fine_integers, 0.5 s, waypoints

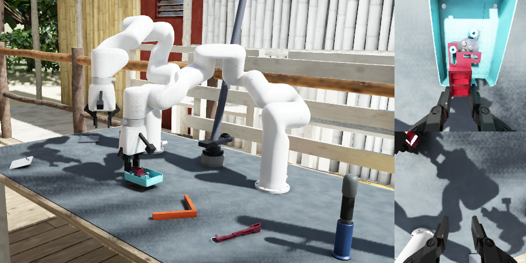R 371 -270 190, 0 0 -100, 77 -64 0, 41. L 384 -75 64, 0 -4 -100, 100 4 0, 31. Camera 1287 1016 518, -74 -64 -22, -66 75 4
37071,-26977,19009,-28468,-13254,16,4054,38354,-7469,6414,21565,22378,-446,3139

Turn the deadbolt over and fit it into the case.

37075,-26975,19013,-28467,-13257,18,4053,38332,-7459,5630,21715,22415,-459,42
